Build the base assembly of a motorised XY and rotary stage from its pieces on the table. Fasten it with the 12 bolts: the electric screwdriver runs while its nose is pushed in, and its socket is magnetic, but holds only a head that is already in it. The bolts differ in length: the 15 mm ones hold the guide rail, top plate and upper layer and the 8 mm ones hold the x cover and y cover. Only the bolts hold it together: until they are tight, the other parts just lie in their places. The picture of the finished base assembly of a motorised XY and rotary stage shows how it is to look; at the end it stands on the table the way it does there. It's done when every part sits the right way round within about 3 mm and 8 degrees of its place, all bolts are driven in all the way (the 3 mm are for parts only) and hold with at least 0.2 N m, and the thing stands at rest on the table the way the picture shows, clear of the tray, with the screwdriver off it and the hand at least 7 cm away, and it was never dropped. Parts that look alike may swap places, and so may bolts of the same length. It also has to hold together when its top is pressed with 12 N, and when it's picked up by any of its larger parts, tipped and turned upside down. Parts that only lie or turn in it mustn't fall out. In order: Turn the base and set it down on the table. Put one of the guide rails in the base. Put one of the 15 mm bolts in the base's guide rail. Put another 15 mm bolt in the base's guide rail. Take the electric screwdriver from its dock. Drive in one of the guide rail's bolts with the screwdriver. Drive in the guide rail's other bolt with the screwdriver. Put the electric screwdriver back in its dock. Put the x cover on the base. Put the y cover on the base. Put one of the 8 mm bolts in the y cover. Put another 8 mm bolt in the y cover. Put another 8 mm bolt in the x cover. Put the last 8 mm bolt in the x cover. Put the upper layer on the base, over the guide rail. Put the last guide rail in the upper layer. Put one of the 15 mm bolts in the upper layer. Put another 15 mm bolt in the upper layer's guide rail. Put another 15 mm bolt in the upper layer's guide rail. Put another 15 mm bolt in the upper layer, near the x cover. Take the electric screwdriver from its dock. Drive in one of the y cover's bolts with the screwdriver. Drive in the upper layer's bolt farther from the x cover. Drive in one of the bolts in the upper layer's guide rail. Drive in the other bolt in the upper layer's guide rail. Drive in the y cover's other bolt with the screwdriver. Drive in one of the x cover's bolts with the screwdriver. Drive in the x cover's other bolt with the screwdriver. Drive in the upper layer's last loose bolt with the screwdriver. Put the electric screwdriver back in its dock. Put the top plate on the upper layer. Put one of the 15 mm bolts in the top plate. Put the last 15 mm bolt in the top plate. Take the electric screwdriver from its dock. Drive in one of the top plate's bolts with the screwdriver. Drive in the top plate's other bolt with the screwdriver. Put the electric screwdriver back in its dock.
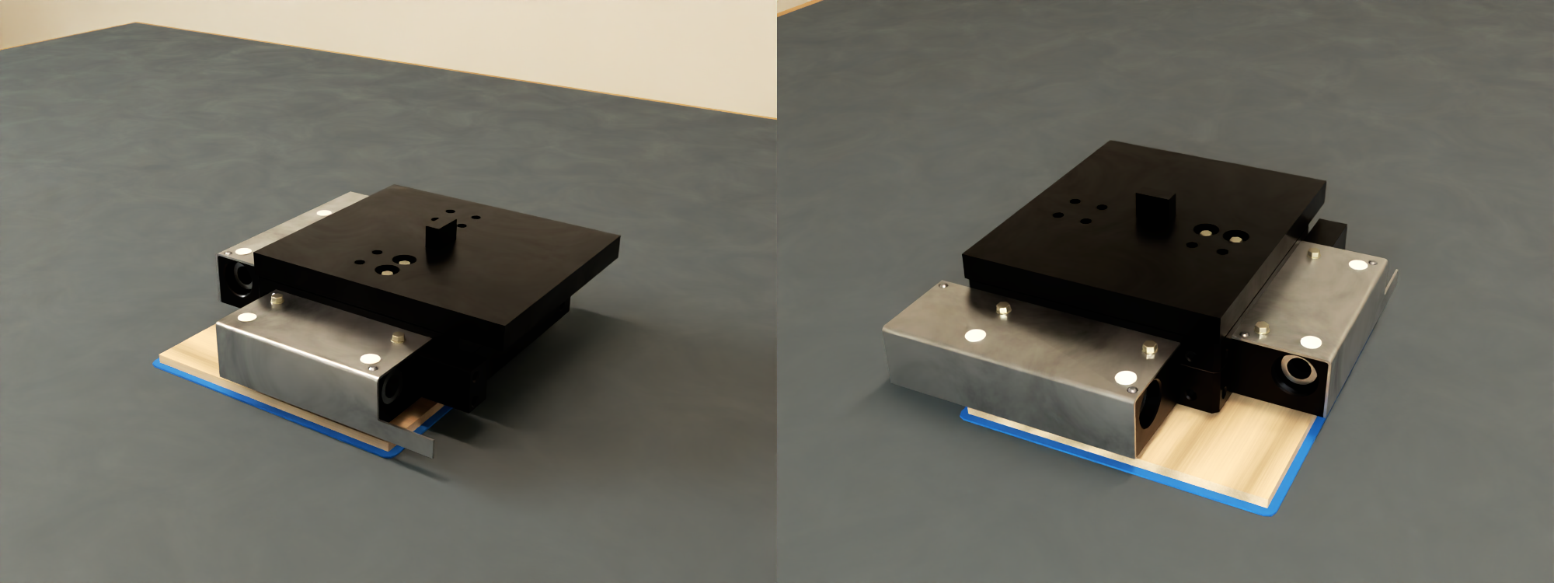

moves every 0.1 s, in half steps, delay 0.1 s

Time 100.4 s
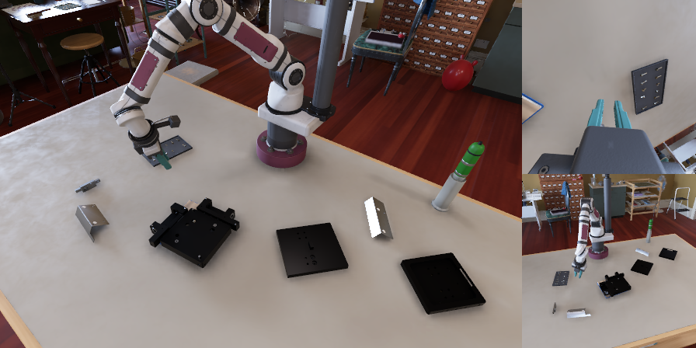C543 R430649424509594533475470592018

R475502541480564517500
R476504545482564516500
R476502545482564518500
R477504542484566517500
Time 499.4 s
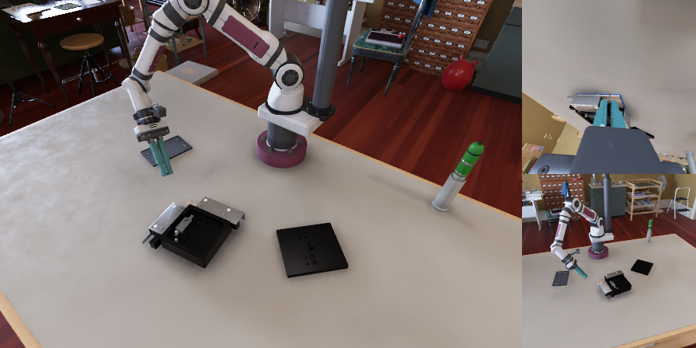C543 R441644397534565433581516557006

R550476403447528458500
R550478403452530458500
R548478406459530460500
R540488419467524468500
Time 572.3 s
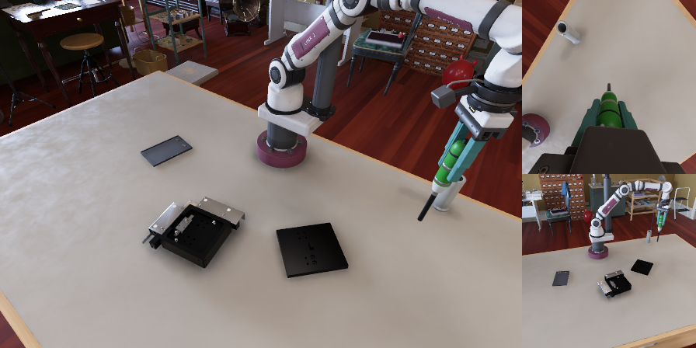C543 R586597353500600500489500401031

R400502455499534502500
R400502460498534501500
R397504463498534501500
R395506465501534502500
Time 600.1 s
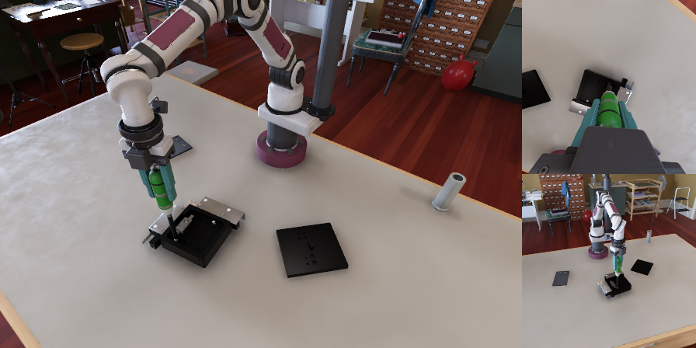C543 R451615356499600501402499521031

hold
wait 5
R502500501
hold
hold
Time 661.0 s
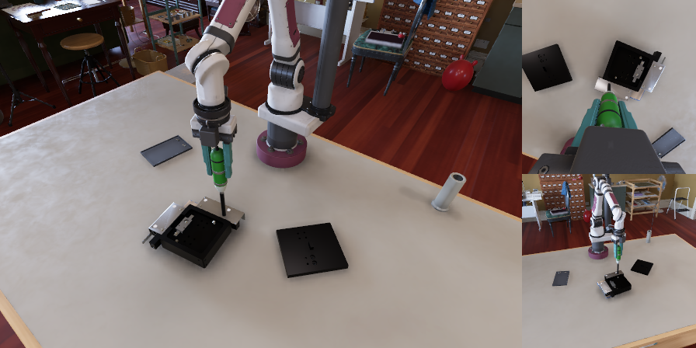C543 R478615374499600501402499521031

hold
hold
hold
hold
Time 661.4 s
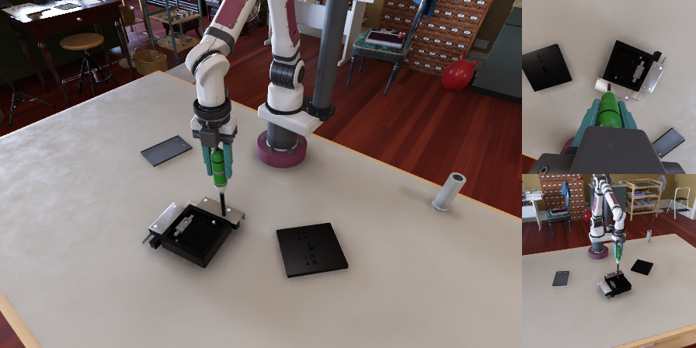C543 R478616374499600501402499521031

hold
hold
R499508502
hold
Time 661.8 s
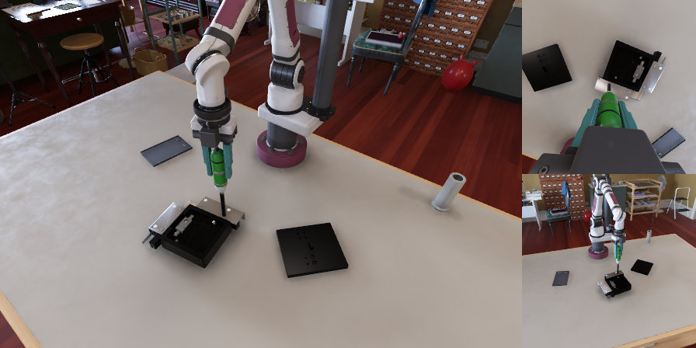C543 R478616374499600501402499521031

R500506500
R500506500
hold
hold
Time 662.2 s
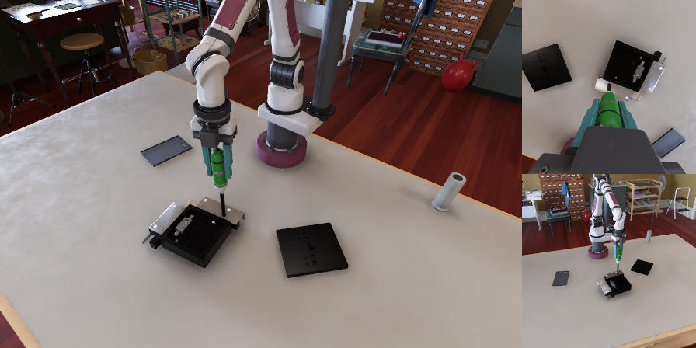C543 R478616374499600501402499521031

R500508500
hold
hold
hold
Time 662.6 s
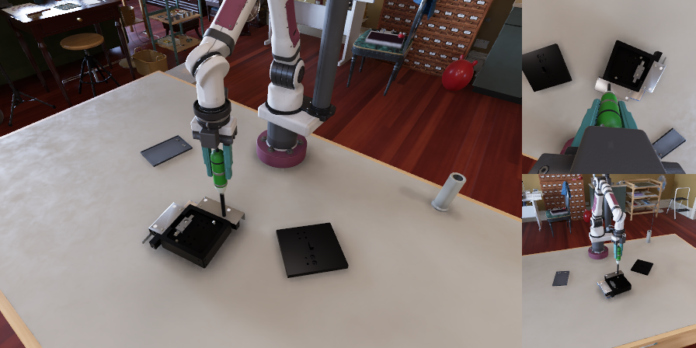C543 R478616374499600501402499521031

hold
R501508502
hold
hold
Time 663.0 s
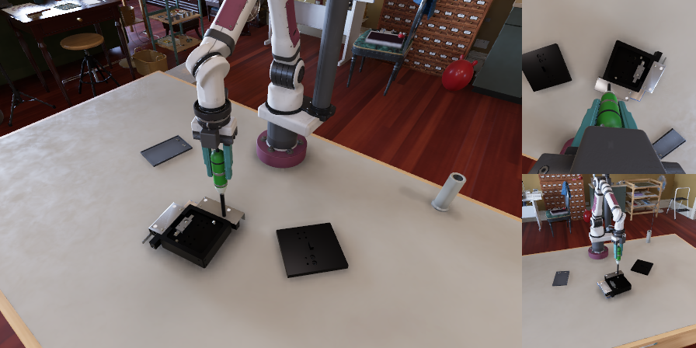C543 R478616374499600501402499520031

hold
hold
hold
hold
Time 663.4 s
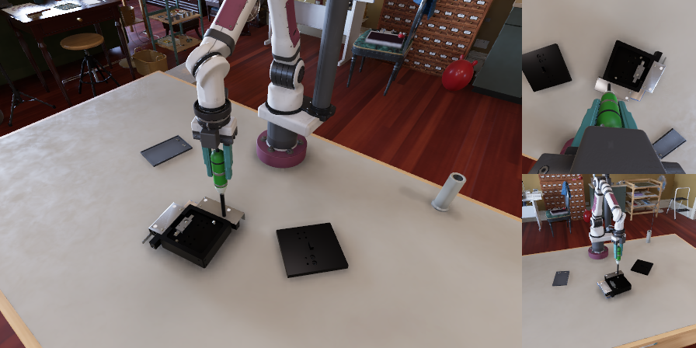C543 R478616374499600501402499520031

hold
hold
hold
hold
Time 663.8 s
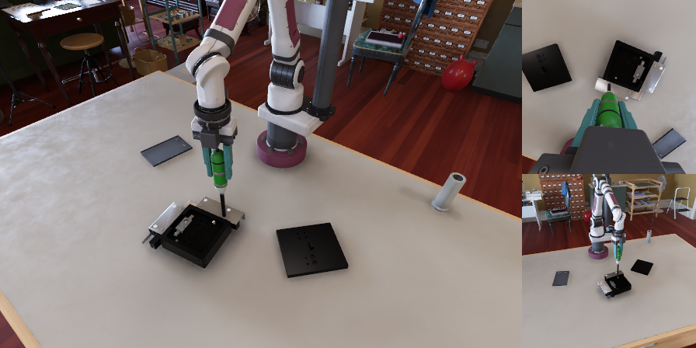C543 R478616374499600501402499520031

hold
R500504500
R500496500
R500486500
R496482495
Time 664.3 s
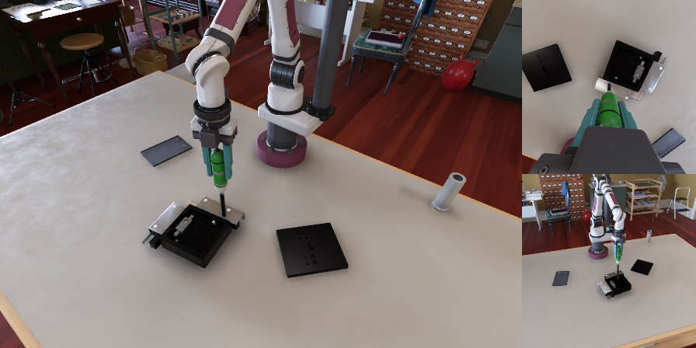C543 R478615374499600501402499521031

R488482489
R474490477
R468498470
R476504478
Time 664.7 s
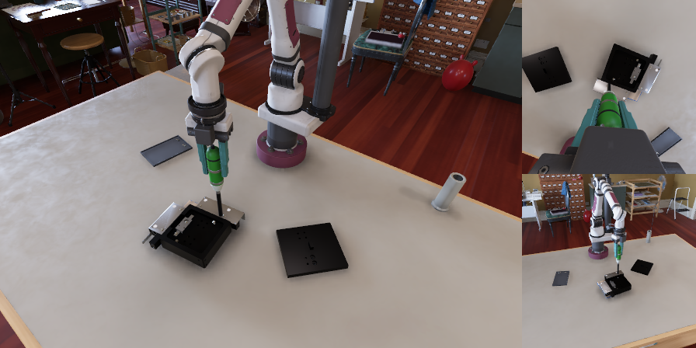C543 R474613371499600501402499521031

R491506490
hold
R500500500
hold
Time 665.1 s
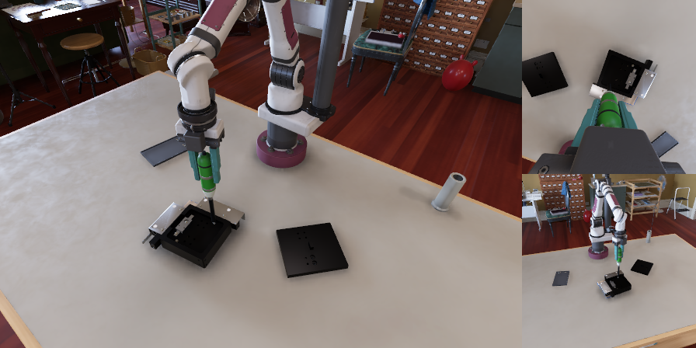C543 R472614369499600501402499521031

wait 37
R501500502
R501502504
hold
hold
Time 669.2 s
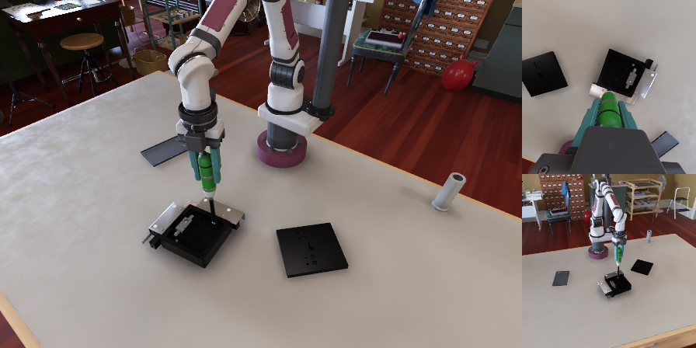C543 R472614369499600501402499521031

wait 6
R500502500
R500506500
R500506500
R501508502
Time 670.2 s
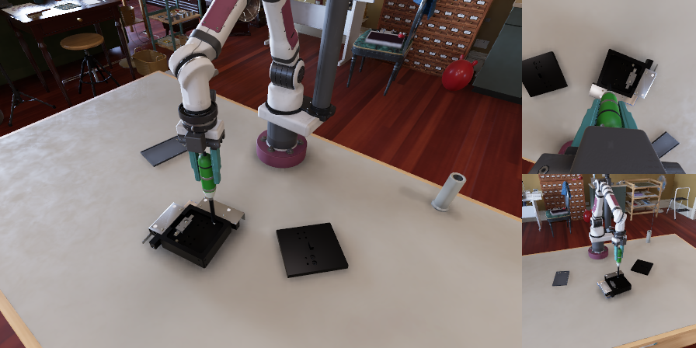C543 R472615369499600501402499521031

hold
R500506500
hold
R500506500
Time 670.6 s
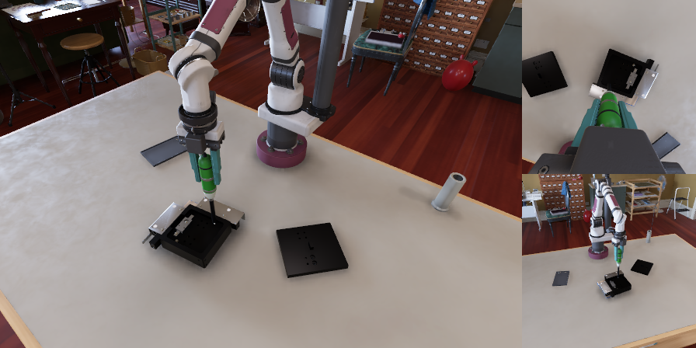C543 R472616369499600501402499521031

hold
R501506502
hold
R498508501
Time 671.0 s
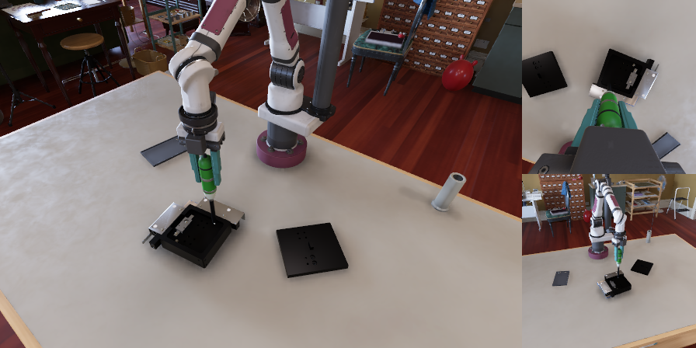C543 R472616369499600501402499521031

hold
hold
hold
R501506502
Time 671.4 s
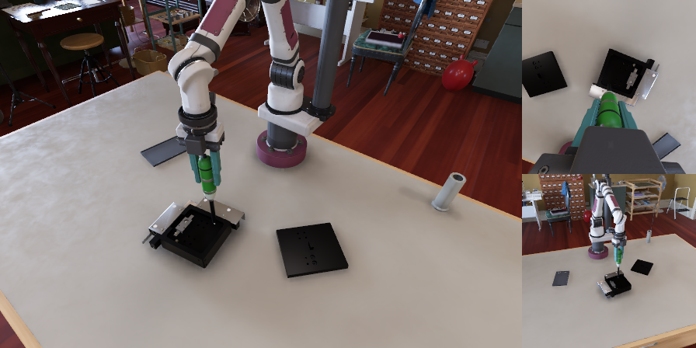C543 R472616369499600501402499521031

R501508502
hold
hold
R500508500
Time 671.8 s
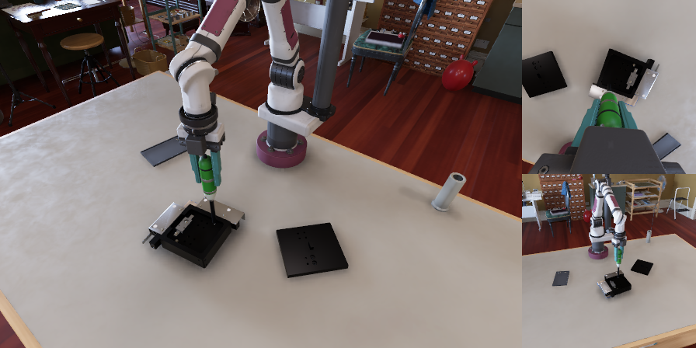C543 R472617369499600501402499521031

hold
hold
hold
R498508501
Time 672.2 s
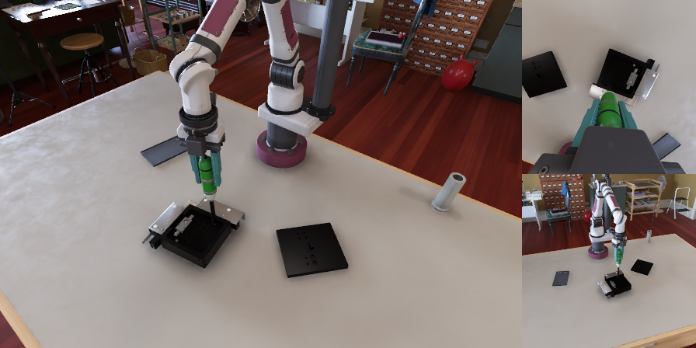C543 R472617369499600501402499521031

hold
R501508502500500500500
hold
hold
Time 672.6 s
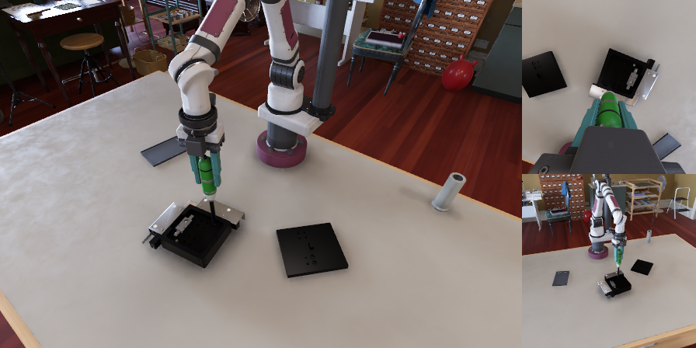C543 R472617369499600501402499521031

hold
R500508500
hold
hold
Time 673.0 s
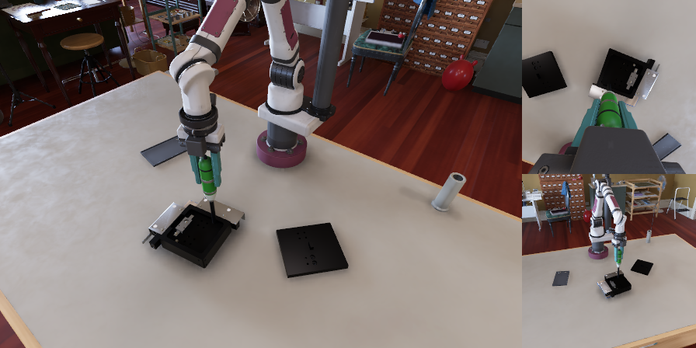C543 R472617369499600501402499521031

R501508502
hold
R500508500
hold
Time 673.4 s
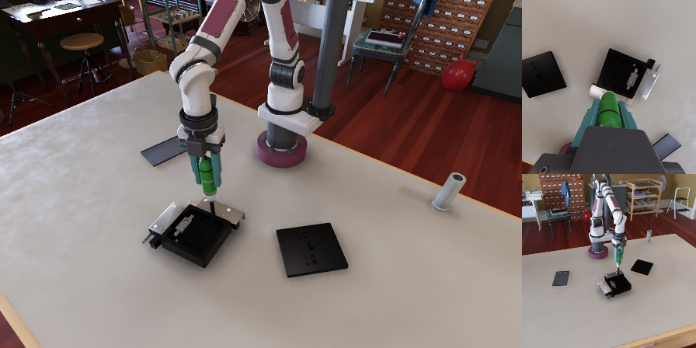C543 R472617369499600501402499521031

hold
R501508502
hold
hold
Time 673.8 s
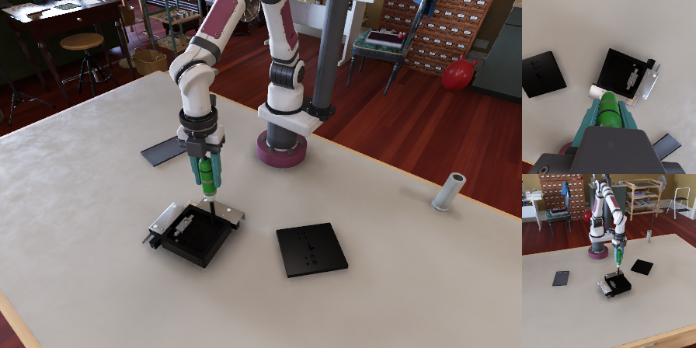C543 R472618369499600501402499521031

R500508500
hold
hold
R501508502
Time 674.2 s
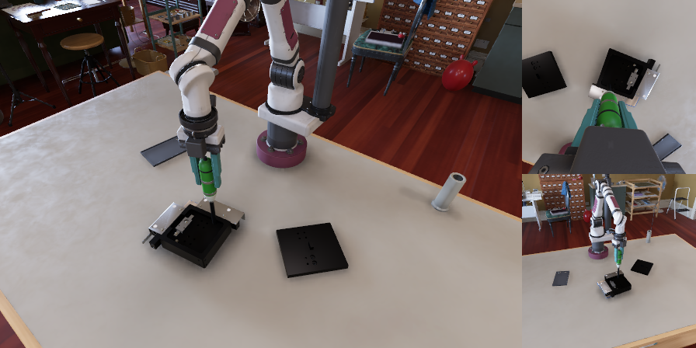C543 R472618369499600501402499521031

hold
hold
hold
hold
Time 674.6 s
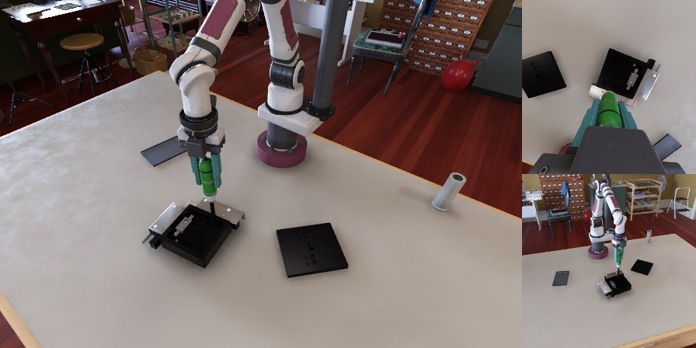C543 R472618369499600501402499520031

hold
hold
hold
hold
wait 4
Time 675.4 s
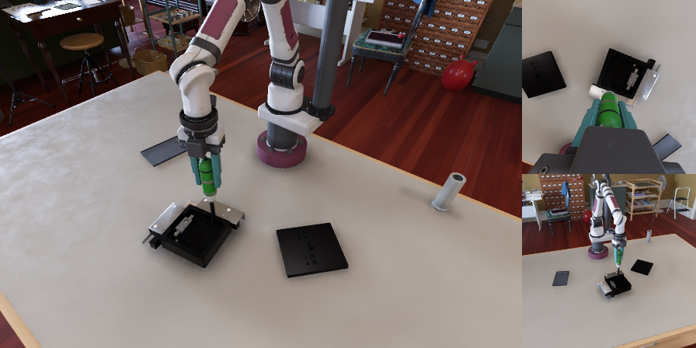C543 R472618369499600501402499521031

hold
R500496500
R500484500
R502476499
R508466498500496500500
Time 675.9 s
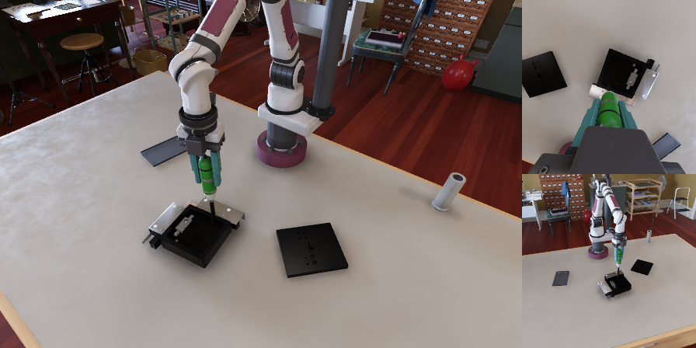C543 R472615369499600501402499521031

R531472486500484500500
R559482474500470500500
R582486467500460500500
R598484464499454498500
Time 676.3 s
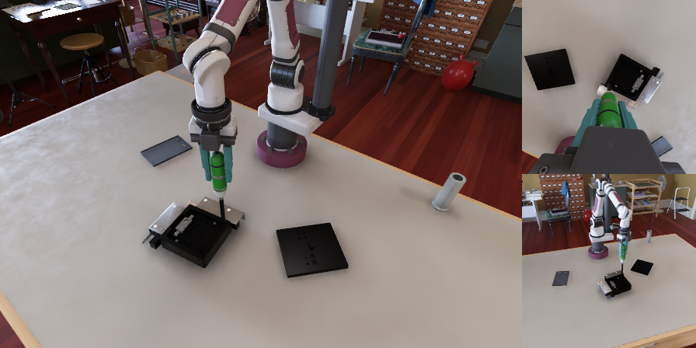C543 R486610363498600501400498497031

R605482466499452498500
R604482470499454498500
R607484473499454498500
R609484479499454496500
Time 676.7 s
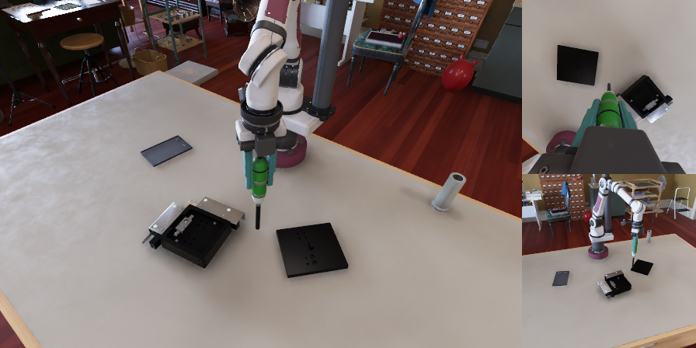C543 R506607357497600501406498467031

R610484485499454496500
R614484488499456498500
R613484493499456498500
R610484498501456498500
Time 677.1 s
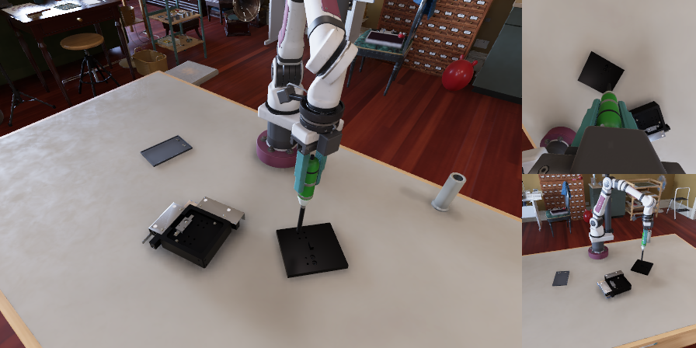C543 R530604354497600500421498438031

R609484502501456498500
R611484508499456498500
R610484512499458496500
R609484515499458496500
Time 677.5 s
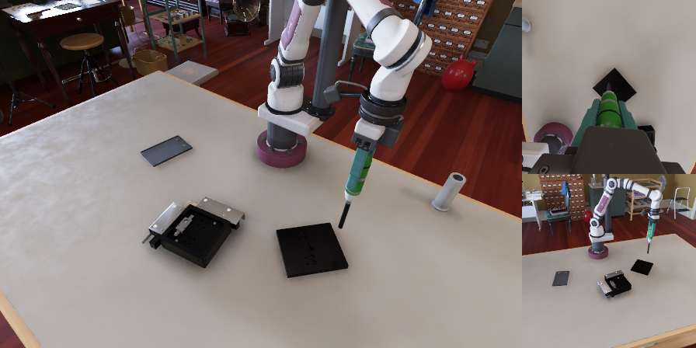C543 R556600356498600499448498415031

R609484521499458498500
R608486525501458498500
R607486530501458498500
R604486533499458498500
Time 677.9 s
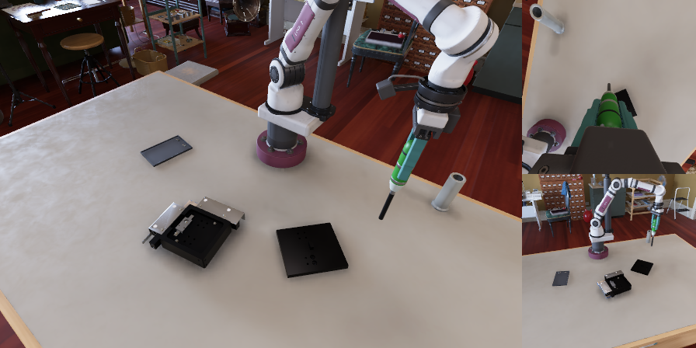C543 R576598360498600499473499404031

R602486538499458498500
R601486542501458498500
R601488549501460498500
R598488554501460498500
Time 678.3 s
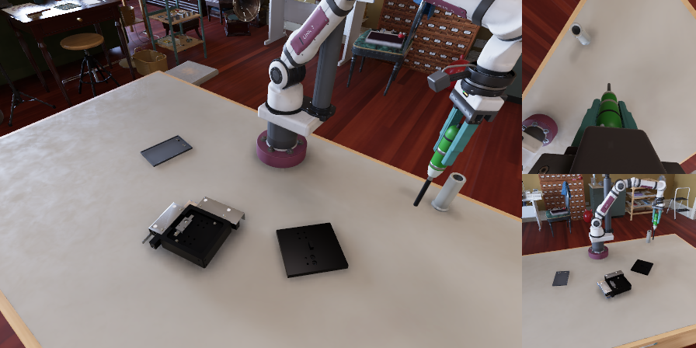C543 R598595369498600499503499400031

R596488554499458498500
R597488556499458498500
R592488562501460498500
R585488566501460498500
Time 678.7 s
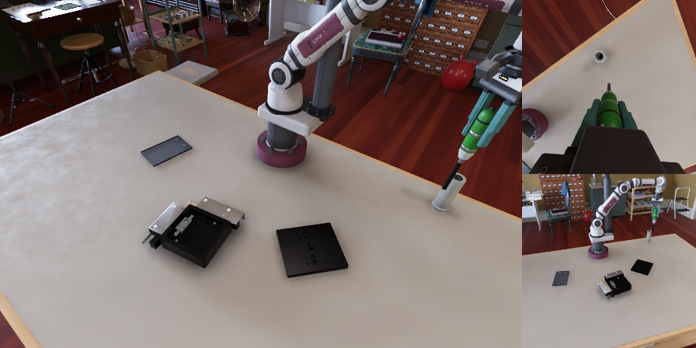C543 R619592381499600498533499406031

R573490559501464498500
R558494551501472498500
R535506533501484498500
R517518516499492498500
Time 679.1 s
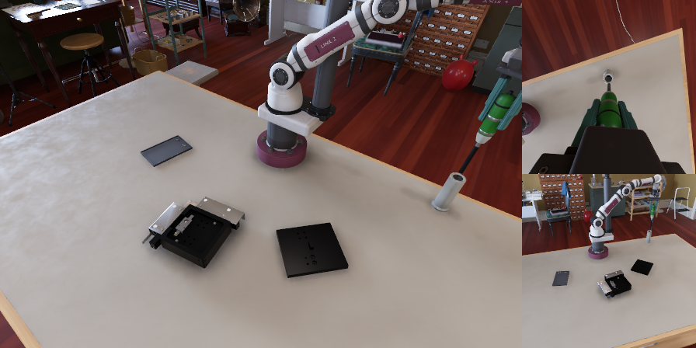C543 R631593392500600498552499415031

R504524505
R499528502
R499542498
R501560498
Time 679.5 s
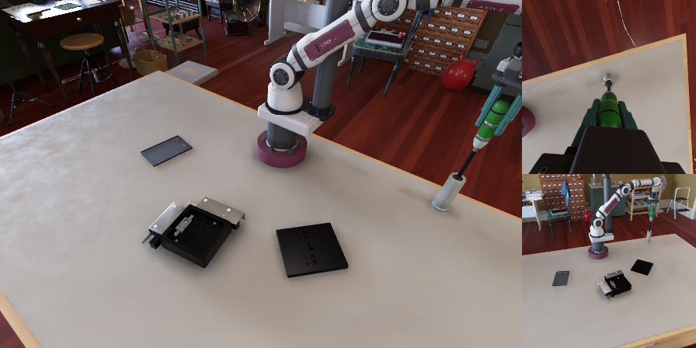C543 R632599392500600498553498415031

R500570500
R499572502
R501570502
R502566501
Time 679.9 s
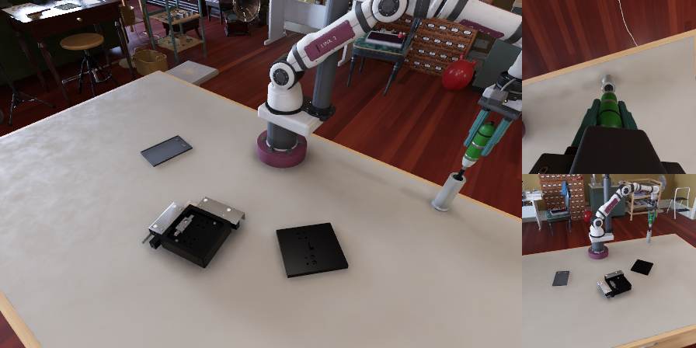C543 R632615392500600498553498415031

R502552501
R500534500
R498522501
R498516501
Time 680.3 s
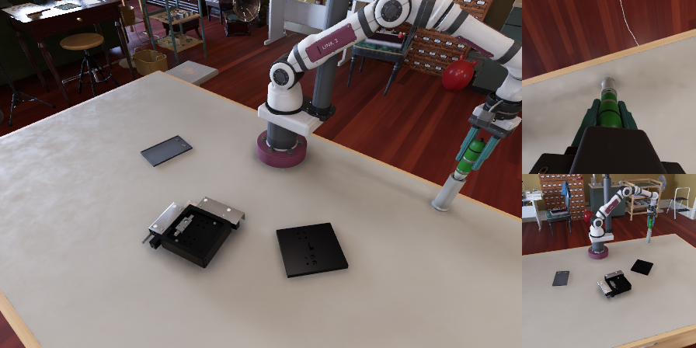C543 R632624393500600498553498415031

R500508500
hold
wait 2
R498504501502500501519
hold
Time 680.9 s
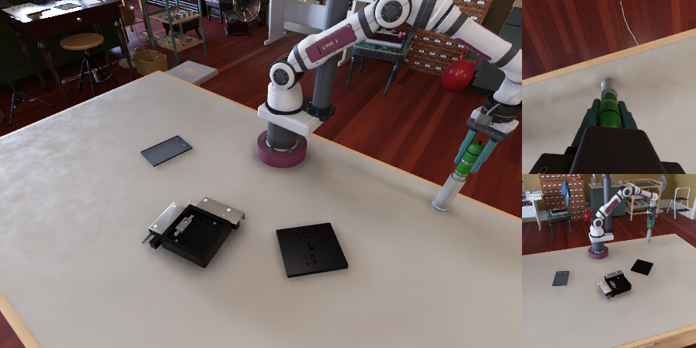C543 R632625393501600499553498415031

hold
R498504501500500500500
hold
hold
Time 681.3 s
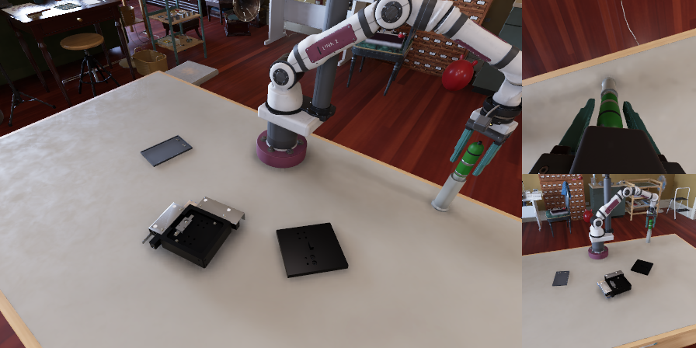C543 R632625393501600499553499415050

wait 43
R498500499
R484500490
R469500480
R455498470
R446498466501500502482
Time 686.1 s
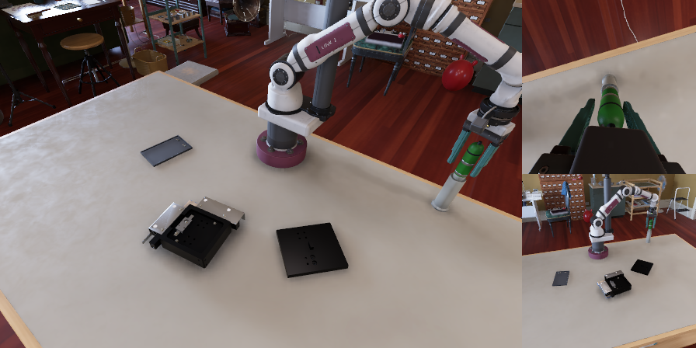C543 R626625389501600499553498415050

R435504466
R425510467501502504500
R412516466502506506500
R401522463504508505500
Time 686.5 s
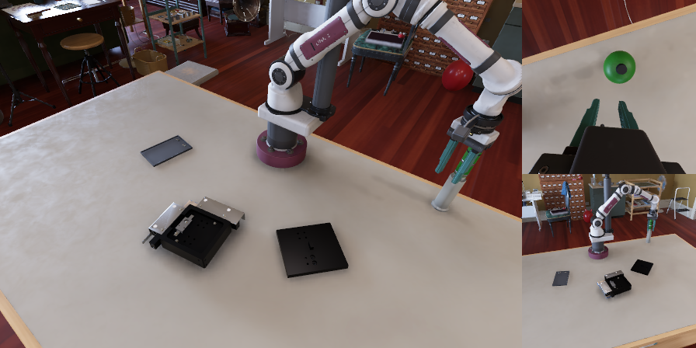C543 R610627382499600500551500414032

R397524463504508505500
R396524461504508505500
R398524460501510504500
R398524462501512504500
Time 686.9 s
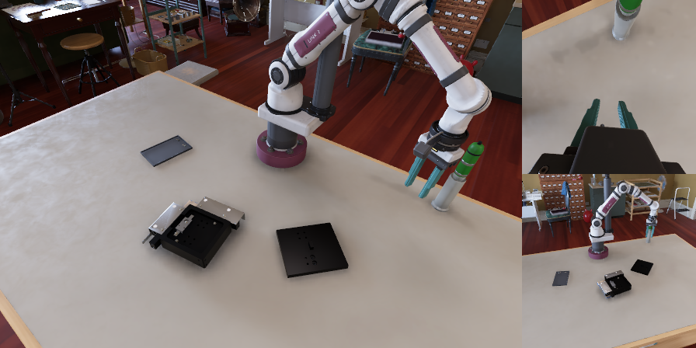C543 R591632375498600503546503411032

R397524463501514502500
R395524463501516502500
R397524463498516501500
R398522462498516501500
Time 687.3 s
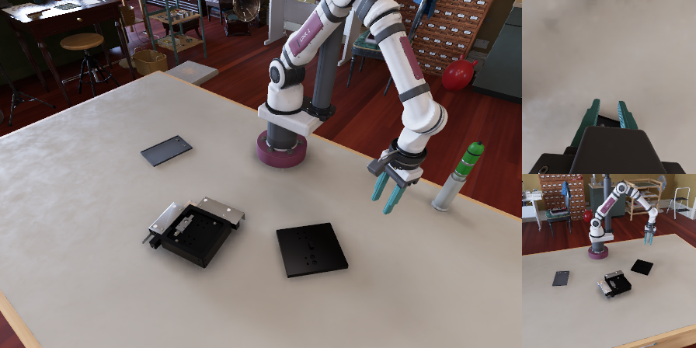C543 R568637367499600504536504407032

R398520460496516501500
R398520460496518501500
R401522463494518500500
R410520467494516500500
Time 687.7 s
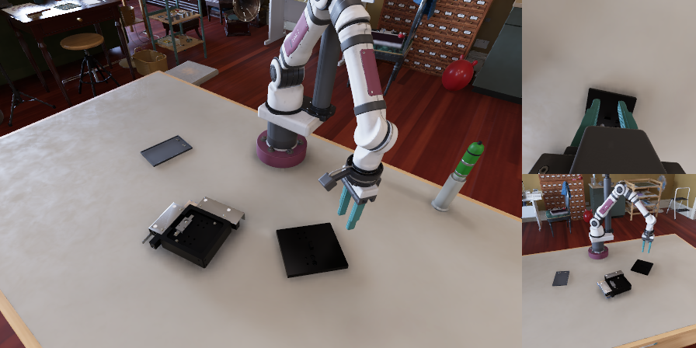C543 R547641359501600502524502403032

R433514472494512502500
R457510482
R478506490
R493502496499502502500
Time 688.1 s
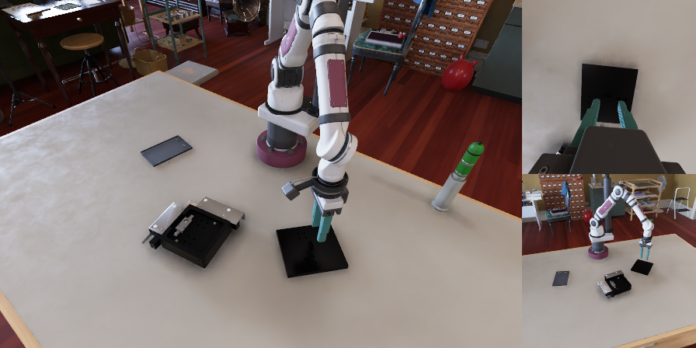C543 R534644354501600499518499402032

hold
hold
hold
hold
